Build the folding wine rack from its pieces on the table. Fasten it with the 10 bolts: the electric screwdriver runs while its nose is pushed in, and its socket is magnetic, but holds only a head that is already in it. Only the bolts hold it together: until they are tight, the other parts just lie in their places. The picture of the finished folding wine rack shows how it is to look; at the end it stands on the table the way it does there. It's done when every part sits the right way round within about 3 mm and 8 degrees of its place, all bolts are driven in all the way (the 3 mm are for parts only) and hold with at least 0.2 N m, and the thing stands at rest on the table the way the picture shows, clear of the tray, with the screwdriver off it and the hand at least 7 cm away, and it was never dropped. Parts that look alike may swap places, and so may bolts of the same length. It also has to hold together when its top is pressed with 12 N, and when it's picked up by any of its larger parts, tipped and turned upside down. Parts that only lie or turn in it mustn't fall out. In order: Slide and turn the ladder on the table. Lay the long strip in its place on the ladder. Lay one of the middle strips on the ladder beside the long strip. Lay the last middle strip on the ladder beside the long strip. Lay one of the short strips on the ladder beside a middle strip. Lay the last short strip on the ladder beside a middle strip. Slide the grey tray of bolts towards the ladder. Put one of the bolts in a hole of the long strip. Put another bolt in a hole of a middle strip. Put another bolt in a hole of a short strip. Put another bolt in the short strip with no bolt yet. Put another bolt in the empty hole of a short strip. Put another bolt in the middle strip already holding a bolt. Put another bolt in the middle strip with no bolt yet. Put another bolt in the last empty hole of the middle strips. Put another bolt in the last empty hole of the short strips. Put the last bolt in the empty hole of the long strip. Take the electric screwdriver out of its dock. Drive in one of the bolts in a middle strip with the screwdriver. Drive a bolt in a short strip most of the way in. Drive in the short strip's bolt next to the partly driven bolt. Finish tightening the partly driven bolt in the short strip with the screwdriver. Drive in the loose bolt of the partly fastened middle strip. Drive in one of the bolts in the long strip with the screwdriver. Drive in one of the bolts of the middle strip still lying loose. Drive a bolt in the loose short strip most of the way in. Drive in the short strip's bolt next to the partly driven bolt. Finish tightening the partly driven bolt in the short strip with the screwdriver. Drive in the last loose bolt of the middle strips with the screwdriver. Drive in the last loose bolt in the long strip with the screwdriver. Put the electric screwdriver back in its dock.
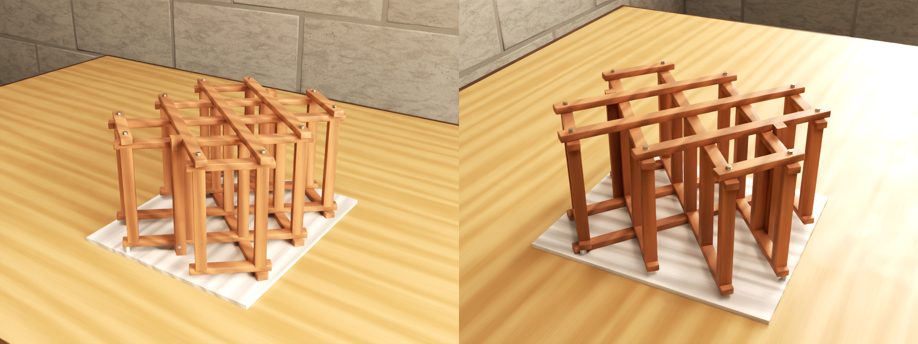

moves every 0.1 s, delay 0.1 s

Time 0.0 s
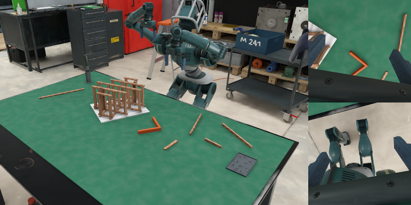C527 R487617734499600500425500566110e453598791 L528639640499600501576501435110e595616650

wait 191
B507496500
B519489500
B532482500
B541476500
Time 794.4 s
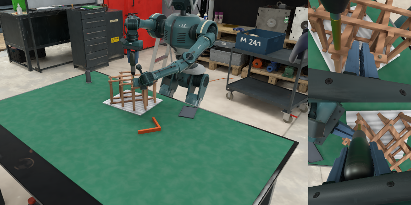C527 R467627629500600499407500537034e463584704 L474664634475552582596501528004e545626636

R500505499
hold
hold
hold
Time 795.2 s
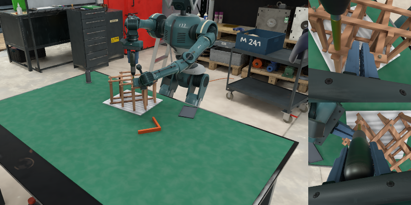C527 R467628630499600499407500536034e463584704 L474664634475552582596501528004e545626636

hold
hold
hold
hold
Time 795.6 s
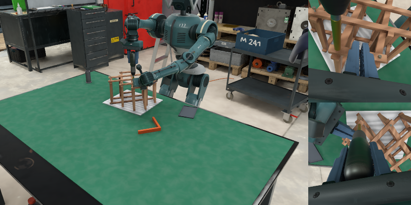C527 R467628630500600499407500536034e462584704 L474664634475552582596501528004e545626636

R499505499
hold
hold
hold
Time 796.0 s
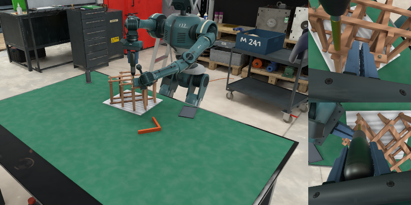C527 R467628629500600499407500537034e462584704 L474664634475552582596501528004e545626636

hold
hold
hold
hold
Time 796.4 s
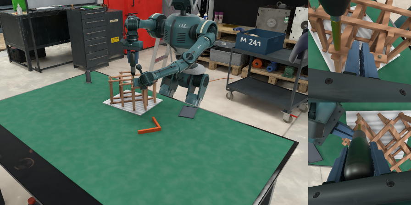C527 R467628629500600499407500537034e462584704 L474664634475552582596501528004e545626636

R500505499
hold
hold
hold
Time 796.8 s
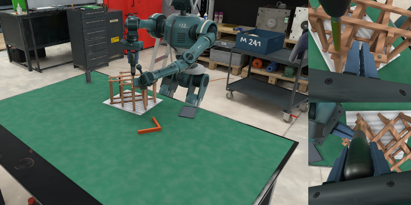C527 R467628629499600499407500537034e463585704 L474664634475552582596501528004e545626636

R499505500
hold
hold
hold
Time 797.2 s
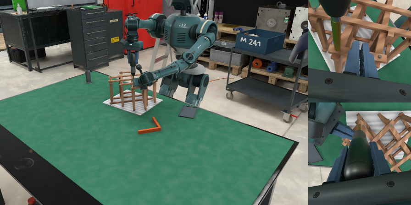C527 R467628630500600499407500537034e462585704 L474664634475552582596501528004e545626636

hold
R499505499
hold
hold
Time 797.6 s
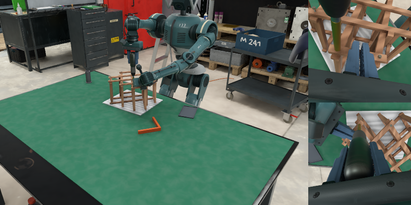C527 R467628629500600499407500537034e462585704 L474664634475552582596501528004e545626636

hold
hold
hold
hold
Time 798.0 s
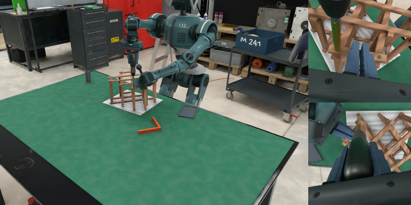C527 R467628629500600499407500537034e462585704 L474664634475552582596501528004e545626636

hold
hold
hold
hold
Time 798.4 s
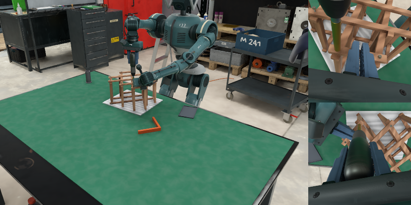C527 R467628629500600499407500536034e462585704 L474664634475552582596501528004e545626636

hold
hold
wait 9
R499502499
R500500499
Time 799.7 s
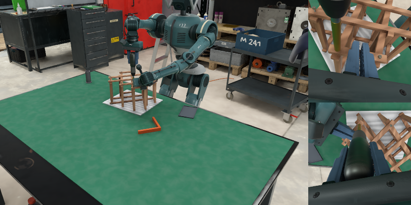C527 R467628629500600499407500536034e462585704 L474664634475552582596501528004e545626636

R500498499
R500495500
R500488500
R500482501 L501505500
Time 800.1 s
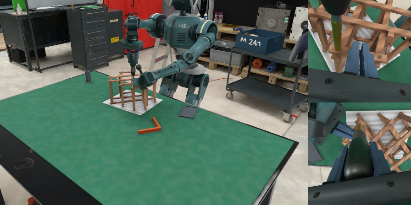C527 R467627629500600500407500537034e463584704 L474664634475552582596501528004e545626636

R502484504
R504487507
R510487511
R518488512 L501506499
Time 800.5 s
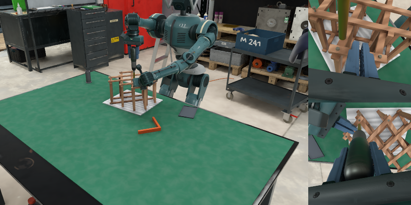C527 R469620633500600499407500537034e461580706 L474664634475552582596501528004e545626636

R527494509e496492505
R531501504
R529509499
R525513495 L500506500
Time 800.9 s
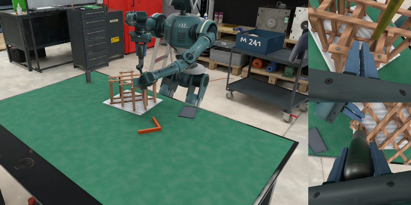C527 R482620635500600499407500537034e461579707 L474664634475552582596501528004e545626636

R518511494
R510507495
R504504497
hold
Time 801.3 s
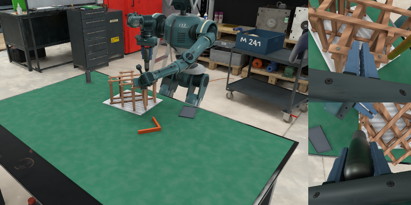C527 R487623633500600499407500537034e464581704 L474664634475552582596501528004e545626636

hold
R499499500
hold
hold
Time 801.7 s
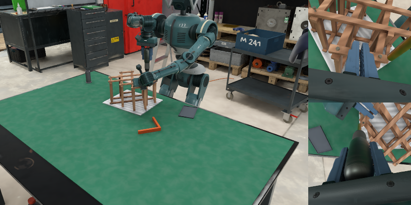C527 R487623633500600499407500537034e464581704 L474664634475552582596501528004e545626636

hold
hold
hold
hold
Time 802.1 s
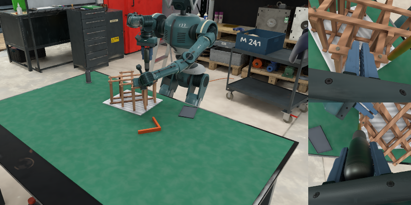C527 R487623633500600499407500537034e464581704 L474664634475552582596501528004e545626636

hold
hold
hold
hold
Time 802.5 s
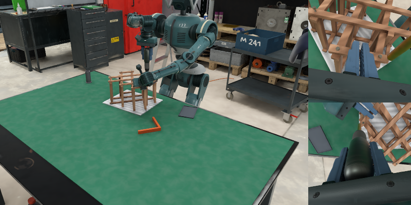C527 R487623633500600499407500537034e464581704 L474664634475552582596501528004e545626636

hold
hold
hold
hold
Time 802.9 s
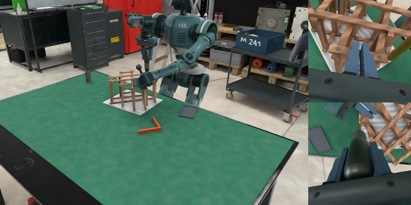C527 R487623633500600499407500537034e464581704 L474664634475552582596501528004e545626636

hold
hold
hold
hold
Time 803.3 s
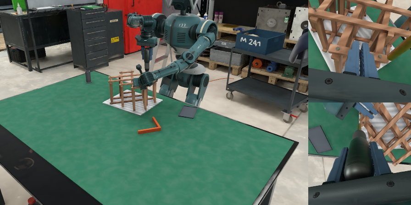C527 R487623633500600499407500537034e464581704 L474664634475552582596501528004e545626636

hold
hold
hold
hold
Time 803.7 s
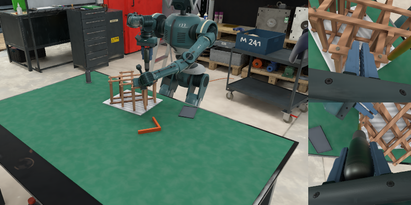C527 R487623633500600499407500537034e464581704 L474664634475552582596501528004e545626636

hold
hold
hold
hold
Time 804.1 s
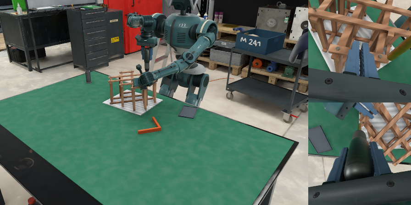C527 R487623633500600499407500537034e464581704 L474664634475552582596501528004e545626636

hold
hold
hold
hold
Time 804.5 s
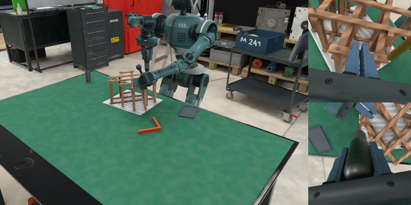C527 R487623633500600499407500537034e464581704 L474664634475552582596501528004e545626636

hold
hold
hold
hold
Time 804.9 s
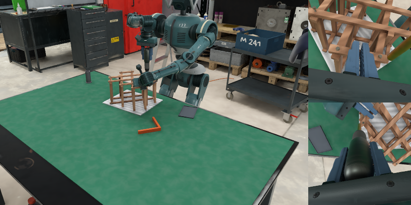C527 R487623633500600499407500537034e464581704 L474664634475552582596501528004e545626636

hold
hold
hold
R499500500
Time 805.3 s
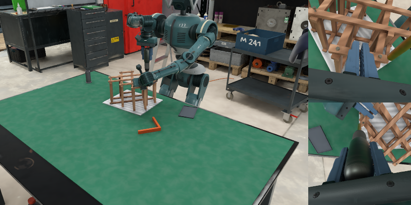C527 R487623633500600499407500537034e464581704 L474664634475552582596501528004e545626636

R497501500
R496502501
R495503501
R495502501
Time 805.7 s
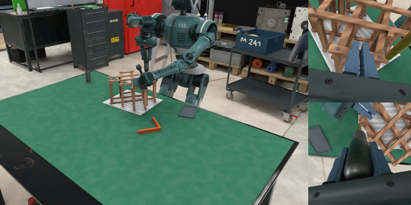C527 R486624634500600499407500537034e463581705 L474664634475552582596501528004e545626636

R495502501
R496503501
R497504501
R499503500
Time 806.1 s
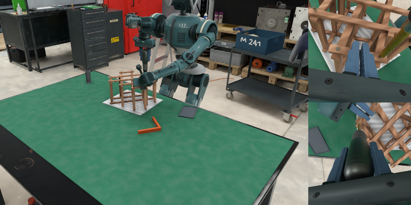C527 R484626635500600500407500537034e461582706 L474664634475552582596501528004e545626636

R499502499
R499502499
hold
R500502500
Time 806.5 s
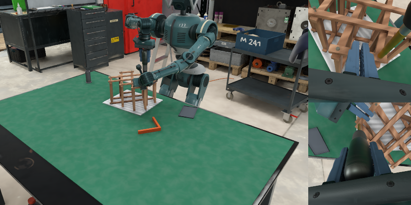C527 R484627634500600499407500537034e461583706 L474664634475552582596501528004e545626636

R500502500
R499502499
R499502499
R500503499
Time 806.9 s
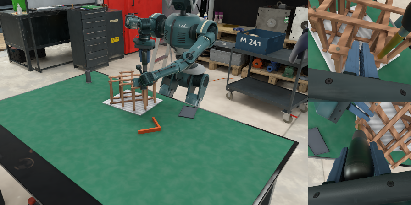C527 R484627634500600499407500537034e460583706 L474664634475552582596501528004e545626636

hold
R499504500
hold
hold
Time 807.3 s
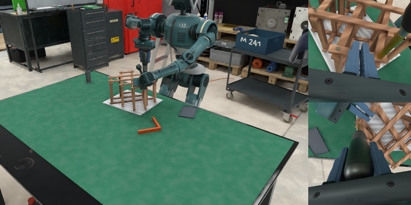C527 R484628635500600499407500537034e460583706 L474664634475552582596501528004e545626636

R500503499
hold
hold
hold
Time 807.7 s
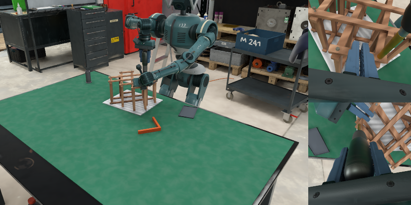C527 R484628634500600499407500537034e460583706 L474664634475552582596501528004e545626636

R499504499
hold
hold
hold
